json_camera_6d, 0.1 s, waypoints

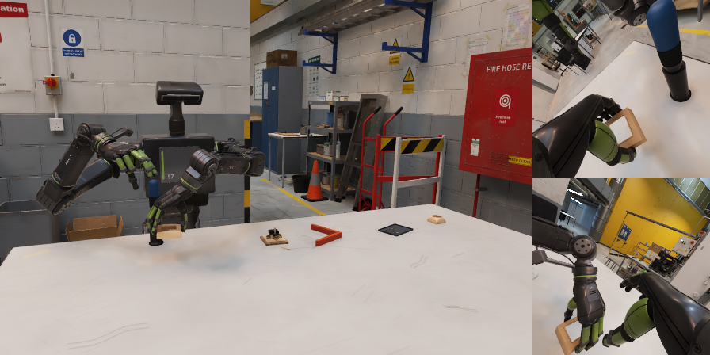R -346 5 1094, 47 88 2, 65 -33 -68, 90, tips 15 -6 124, 24 99 125, 6 100 125, -10 40 66, -21 40 59. L -286 151 1151, -1 98 19, 97 -4 26, 64, tips 15 -8 124, 21 -88 126, 4 -88 126, -12 -88 122, -28 -90 109. Base. Camera 468, 1 -98 -19
{"right": {"position": [-0.346, 0.005, 1.094], "rotation": [0.596, -0.336, 0.729, 0.650, -0.331, -0.684], "gripper": 0.090, "thumb": [0.015, -0.006, 0.124], "index": [0.024, 0.099, 0.125], "middle": [0.006, 0.100, 0.125], "ring": [-0.010, 0.040, 0.066], "little": [-0.021, 0.040, 0.059]}, "left": {"position": [-0.286, 0.151, 1.151], "rotation": [-0.260, -0.187, 0.947, 0.965, -0.041, 0.257], "gripper": 0.064, "thumb": [0.015, -0.008, 0.124], "index": [0.021, -0.088, 0.126], "middle": [0.004, -0.088, 0.126], "ring": [-0.012, -0.088, 0.122], "little": [-0.028, -0.090, 0.109]}, "base": [0.000, 0.000, 0.000]}

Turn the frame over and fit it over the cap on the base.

{"right": {"position": [-0.342, 0.005, 1.096], "rotation": [0.597, -0.334, 0.729, 0.653, -0.326, -0.684], "gripper": 0.090, "thumb": [0.015, -0.006, 0.124], "index": [0.024, 0.099, 0.125], "middle": [0.006, 0.100, 0.125], "ring": [-0.010, 0.040, 0.065], "little": [-0.021, 0.040, 0.059]}, "left": {"position": [-0.284, 0.150, 1.152], "rotation": [-0.265, -0.187, 0.946, 0.964, -0.040, 0.263], "gripper": 0.050, "thumb": [0.016, -0.023, 0.123], "index": [0.021, -0.080, 0.125], "middle": [0.004, -0.083, 0.125], "ring": [-0.012, -0.086, 0.122], "little": [-0.027, -0.089, 0.109]}, "base": [-0.004, 0.025, 0.000]}
